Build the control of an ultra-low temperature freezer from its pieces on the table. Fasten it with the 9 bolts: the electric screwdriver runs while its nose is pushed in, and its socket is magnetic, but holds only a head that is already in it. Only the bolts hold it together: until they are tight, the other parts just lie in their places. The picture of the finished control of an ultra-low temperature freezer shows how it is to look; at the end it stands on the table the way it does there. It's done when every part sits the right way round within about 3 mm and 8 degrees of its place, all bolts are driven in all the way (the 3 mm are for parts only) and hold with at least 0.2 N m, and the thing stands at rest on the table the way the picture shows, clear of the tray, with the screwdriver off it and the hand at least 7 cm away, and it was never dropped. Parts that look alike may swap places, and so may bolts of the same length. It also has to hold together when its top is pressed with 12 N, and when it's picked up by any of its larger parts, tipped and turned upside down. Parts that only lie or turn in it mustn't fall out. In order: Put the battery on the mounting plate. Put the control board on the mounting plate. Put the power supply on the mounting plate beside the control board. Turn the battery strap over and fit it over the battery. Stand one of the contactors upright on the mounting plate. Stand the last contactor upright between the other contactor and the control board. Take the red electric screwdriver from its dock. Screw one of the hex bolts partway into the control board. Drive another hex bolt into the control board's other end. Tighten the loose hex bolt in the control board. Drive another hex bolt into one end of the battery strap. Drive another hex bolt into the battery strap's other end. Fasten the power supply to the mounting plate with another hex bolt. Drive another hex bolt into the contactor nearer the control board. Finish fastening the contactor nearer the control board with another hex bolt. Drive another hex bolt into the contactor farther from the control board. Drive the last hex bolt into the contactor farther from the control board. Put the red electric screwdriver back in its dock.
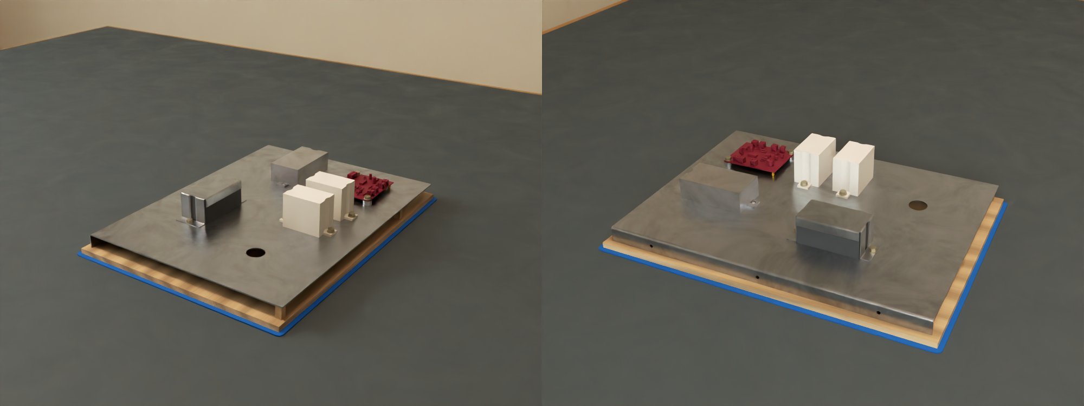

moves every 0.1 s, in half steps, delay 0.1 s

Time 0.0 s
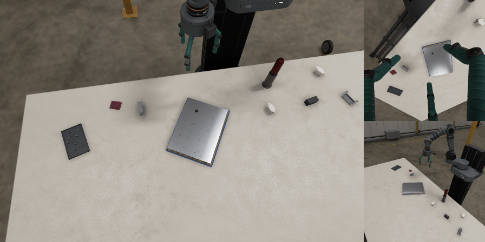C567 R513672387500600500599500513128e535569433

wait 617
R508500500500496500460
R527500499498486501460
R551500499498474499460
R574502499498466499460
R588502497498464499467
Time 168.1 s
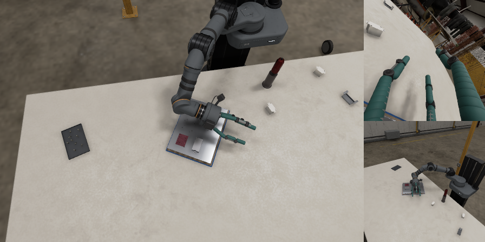C567 R567724330592517464516402494085e519677400

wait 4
R500496500
R502482501
R511468503499500504500
R532472510496498518500
R555488520495498528513
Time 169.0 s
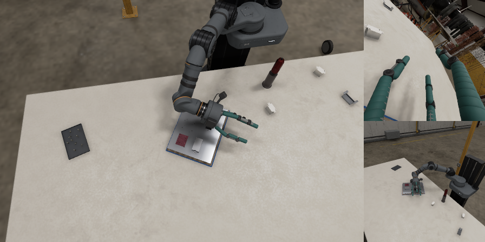C567 R569720331591520464519402494085e520674401

R578498529495496535500
R592502533493494537500
R597502536493494537500
R597504536495494535500
R597504536496492532500
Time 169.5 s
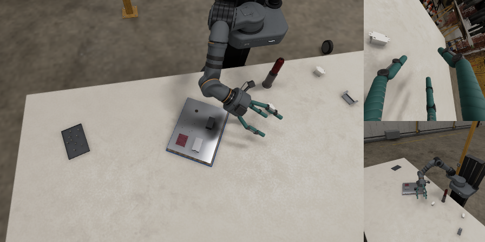C567 R591720339582546465549413501098e536652410

R594506535498492532500
R597506536498492532500
R597506538496492532500
R597508538496490532500
R597508536498490532500
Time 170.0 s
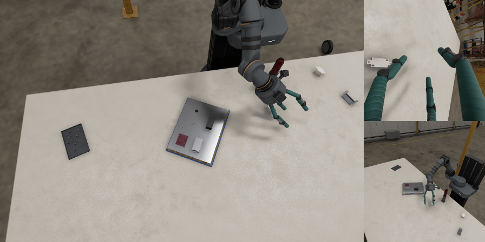C567 R619722350566568469573433509098e560637419

R599510536500490531500
R597510538500490529500
R597508536500490529500
R597508536500490529500
R599510536500488529500
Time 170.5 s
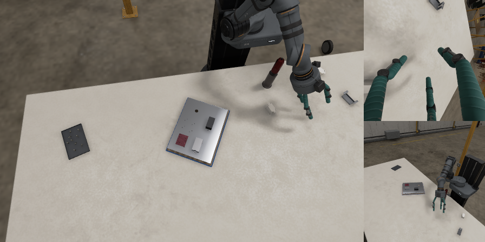C567 R643724359550582474587453517098e576632420

R597510536502488531500e597502490
R595510537502490531500
R590512536502490531500
R593514537504488530500
R594516535504488530500
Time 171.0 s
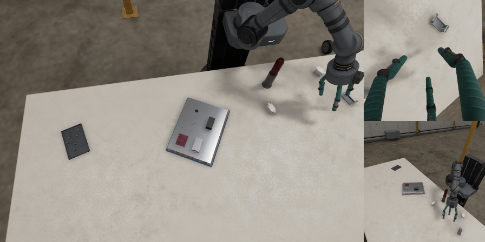C567 R669726369529594480594477527098e603632418

R594518535504486530500
R594518535504486530500
R594520535504486530500
R590522534506484529500
R579522531506484529500
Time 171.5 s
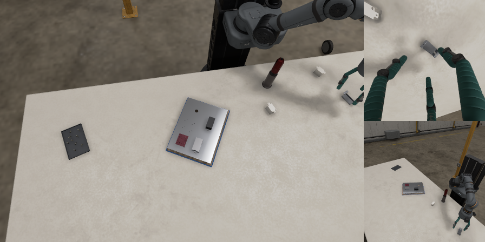C567 R696731379501599488592504540098e645647416

R567524525507486525500
R547530520505490519500
R528532511504492514500
R511520503
hold
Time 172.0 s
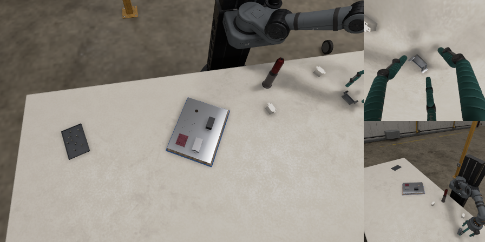C567 R707738383485599493586516548098e665661417

R500500500500500500500
hold
hold
hold
hold
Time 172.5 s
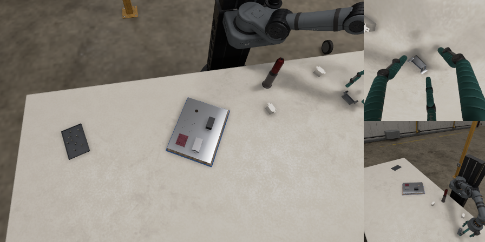C567 R707738384485599493586517548098e666662417

hold
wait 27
R498506499
R495518497
R495524497498502501500
R498522499
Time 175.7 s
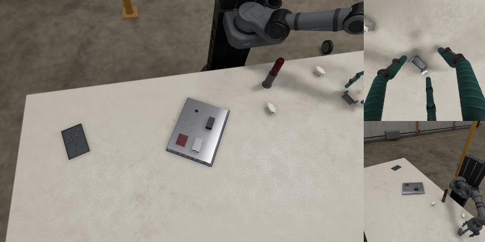C567 R707741383485599492586517548098e665663417

R498516499
R498510499500500500477
R499508498
hold
R500502500
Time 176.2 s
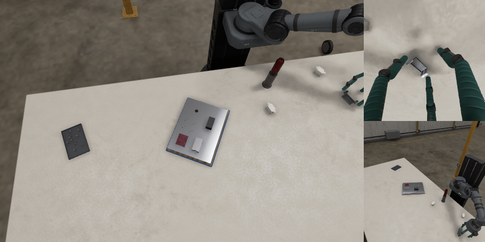C567 R706744383485598492587517547091e665663416

hold
hold
hold
R500498500
R500496500
R500490500
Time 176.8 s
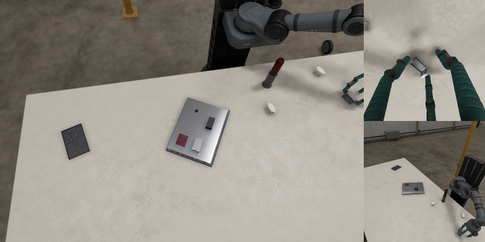C567 R706744383485598492587517547082e665663416

R500482500
R500484500
hold
hold
hold
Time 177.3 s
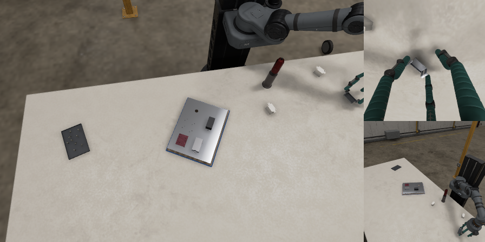C567 R706741383485599492587517547082e665662417

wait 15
R494492500504500499500
R485476498509504502500
R462464491516510504500
R437462490524514506500
R414468488530516504500
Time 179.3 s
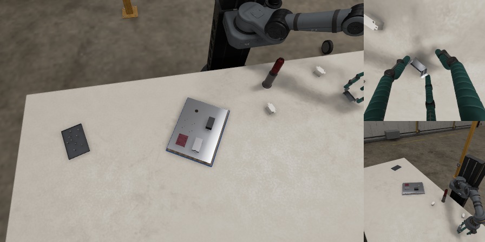C567 R701736382483599501588515544082e664662414

R401472485532518502500
R397478486531518498500
R395480487529518494500
R395482489528516490500
R394484489526516489500
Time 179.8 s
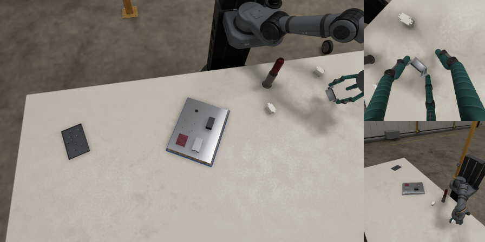C567 R675729378488595529595501532082e646655401

R395484489524518487500
R395486489523518486500
R397488488521516484500
R397490488520516482500
R397490488518518481500
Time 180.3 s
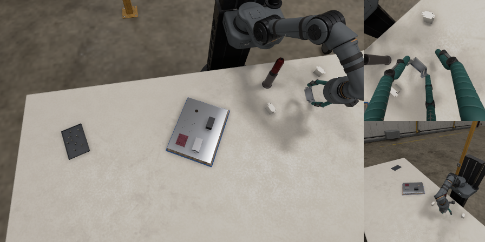C567 R645725375510586549597481514082e615647391

R395492489515518479500
R396492491513518478500
R398492492511520478500
R398492490508520477500
R398494490506520476500
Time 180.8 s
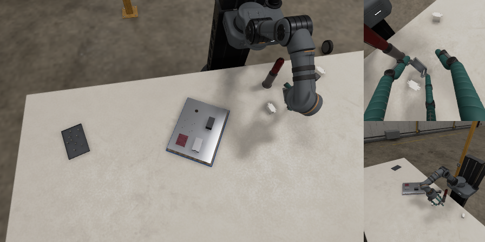C567 R617723372537576554591460494082e587646387

R398496490504520476500
R397498493502520477500
R397496493500520475500
R397496495500522475500
R397496495498524476500
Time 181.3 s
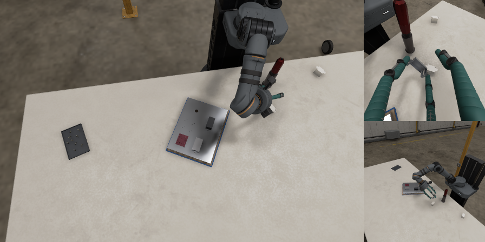C567 R589722370563563545577440477082e558650388

R398500497493524475500
R398500497491524475500
R396498497489526476500
R396500499487528476500
R397502501486528477500
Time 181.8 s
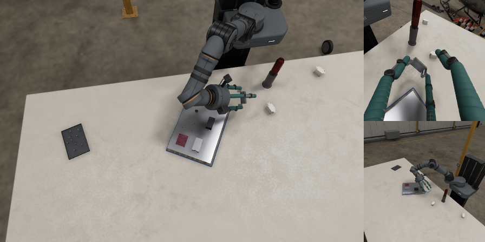C567 R561722369584549523554422468082e529658395

R397504501486530479500
R396506499484532479500
R394508500480534480500
R395510501476536482500
R396512505474538482500
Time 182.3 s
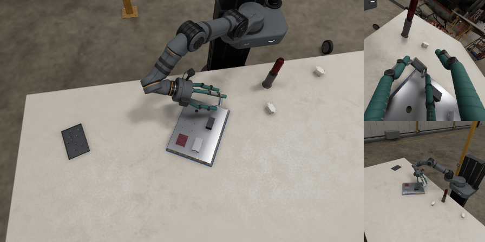C567 R533723369594532489528409470082e504671409

R396514507473542484500
R403516508472544487500
R413520507473542491500
R431522504476538494500
R452524505480534495500
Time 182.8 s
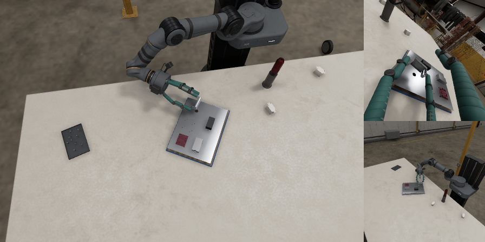C567 R509728371585514450509401488082e489682427

R472522503487524497500
R488520501494512500500
R498518499
R500512500
R500506500
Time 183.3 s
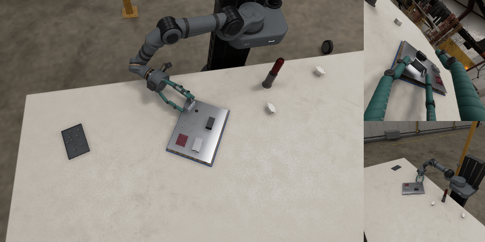C567 R505733371579509439506400494082e487686431

R500504500
hold
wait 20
R500502500
R500504500
R501506502
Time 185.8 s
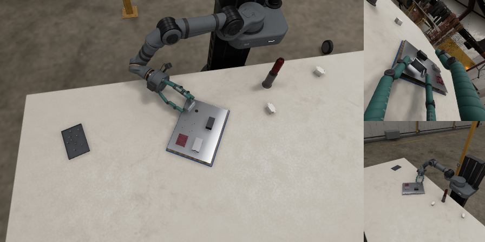C567 R505734371579509439506400494082e487687430

R501506502
R500506500
hold
hold
hold
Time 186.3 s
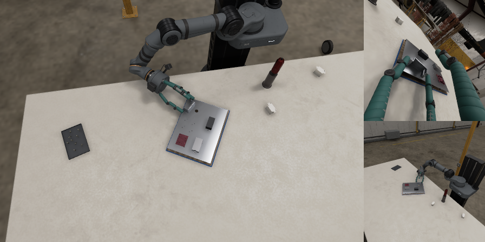C567 R505735372579509439506400494082e487688430

R500500500500500500516
hold
hold
hold
hold
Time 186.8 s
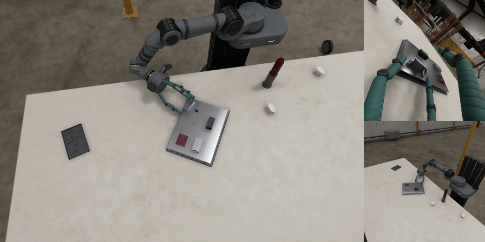C567 R505735372579509439506400494098e487688430

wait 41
R500496500
R502480499501500502500
R502466499503500505482
R503472497512500513500
R507486496519500526500
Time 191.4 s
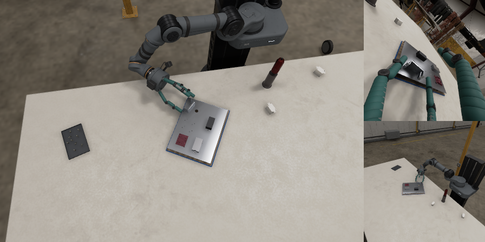C567 R505730371579513439509401492093e488683430

R511494493528498536500
R512496491535498544500
R513500488538498548500
R514502490538498550500
R514504490538498550500
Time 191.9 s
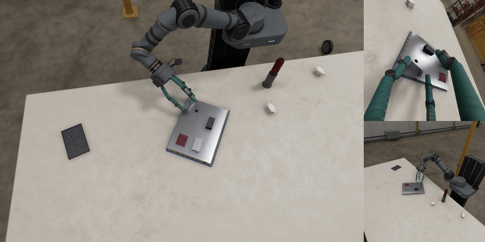C567 R508729369563561452547421462080e509654424

R514504490538498550500
R514506490538500550500
R512506491539500552500
R510506491539498552500
R510506491540498549500
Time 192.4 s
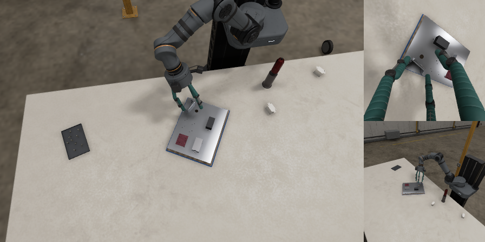C567 R512731367526594480574467442080e537640414

R510508491537500546500
R507508494532500541500
R503512497523498531500
R501516498516498521500
R500512500509500510500
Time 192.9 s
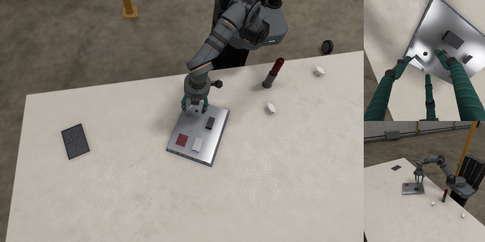C567 R513733365495600503579505439080e552639406

R500504500
hold
hold
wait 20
R500502500
R500512500
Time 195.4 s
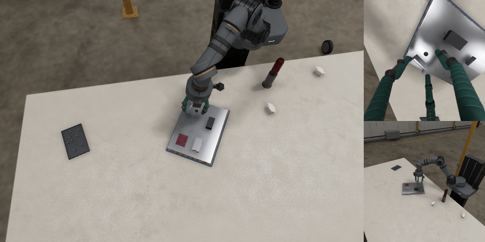C567 R513734365493600506579509439080e554640404

R499522502
R499524502
R498520501
R498516501
R498512501500500500477
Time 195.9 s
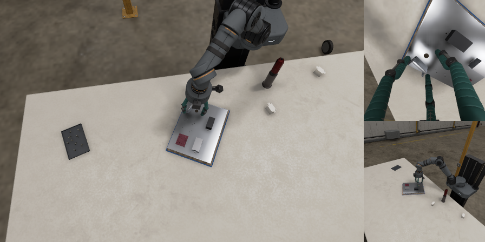C567 R513739365493600506579509439080e553642403

R500506500
R500504500
hold
hold
hold
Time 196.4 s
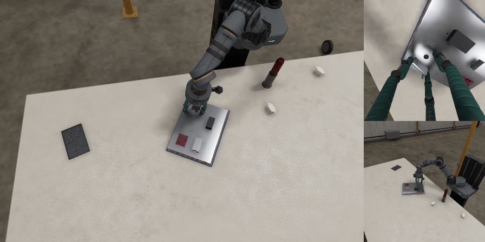C567 R513740365493600506579509439064e552642403

hold
R500500500500500500504
R500496500
R501488502
R501480502
R500484500
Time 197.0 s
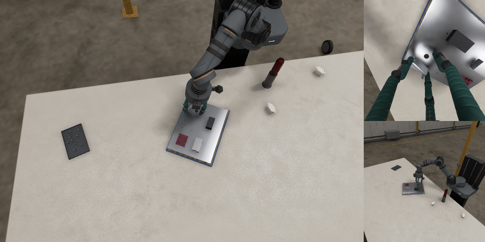C567 R513738366493600506579509439064e553641404

hold
hold
hold
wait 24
R500496500499500498500
R503480497497498490500
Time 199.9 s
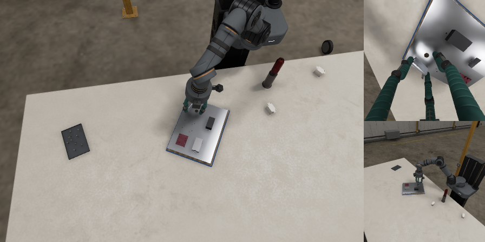C567 R513737366493600506579509439064e553641404

R509466494493496481500
R515462488487494468500
R523464479482490457500
R530468471476488449500
R534470466472488443500
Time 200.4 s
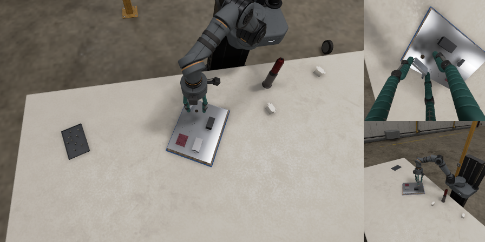C567 R516729363514599498581488443064e545641406

R536474463470488442500
R534480464468490442500
R534488466468492444500
R532494466468492444500
R530502467467492447500
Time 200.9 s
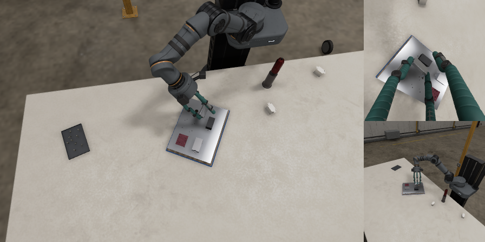C567 R526723353564573477564432464064e520655407

R526508472468494449500
R518514481472498458500
R511518489479500468500
R505520495490500484500
R501518498497500495500
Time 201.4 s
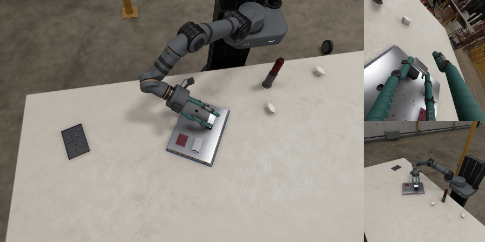C567 R531726348586539467536408485064e509671405

R502512499
R500508500500500500500
hold
R500504500
hold
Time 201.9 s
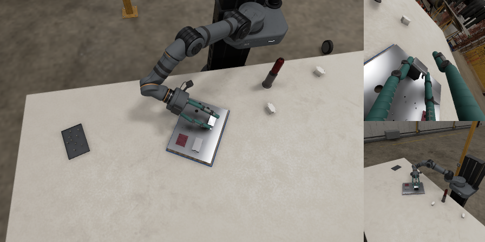C567 R531729347587536467533407487064e508674404

hold
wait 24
R501502502501500502500
hold
R500502500
hold
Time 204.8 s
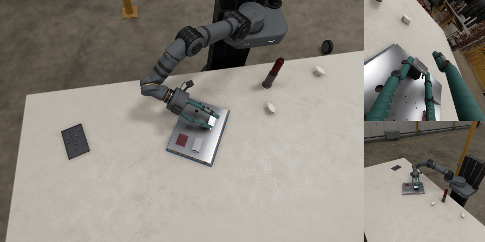C567 R531729347587537467534407486064e508674404

R500502500
R500504500
R500504500
R500506500
R500508500
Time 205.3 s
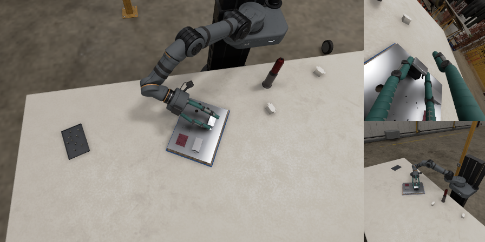C567 R531730347587537467534407486064e508674404

R500510500
R500510500
R500510500
R500510500
R500510500
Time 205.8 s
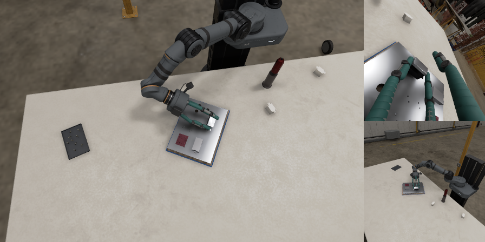C567 R531732347587537467534407486064e507676404

R500508500501500502500
R500506500
R500504500
R498502501
R496502501
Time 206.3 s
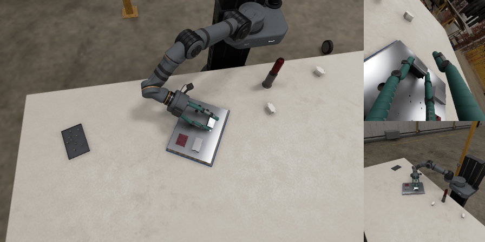C567 R531735347587538467535407486064e507677404

R496500501499500498500
R494500502
R494502502499500496500
R494502502496500493500
R494502502495500491500
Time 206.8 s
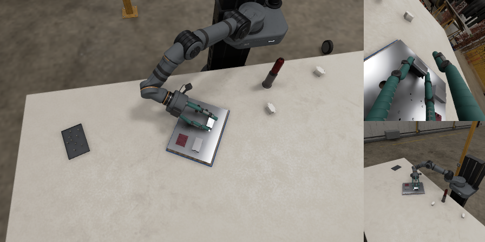C567 R530735348587536467533407487064e506679404

R495502503498500492500
R497502503498500492500
R496502501495500491500
R496502501495500491500
R498504501495502491500
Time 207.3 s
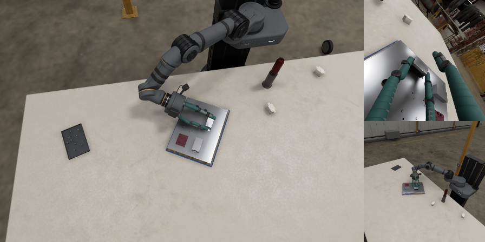C567 R529735348590528466526404490064e503685405

R500504500498502492500
R502502499498500492500
R504502499498500494500
R504502499497500495500
R504502499
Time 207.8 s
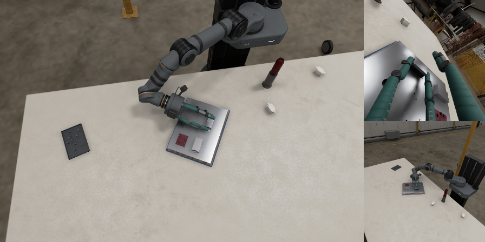C567 R529736348592520465519402492064e501691405

hold
R502502499
hold
R500502500
hold
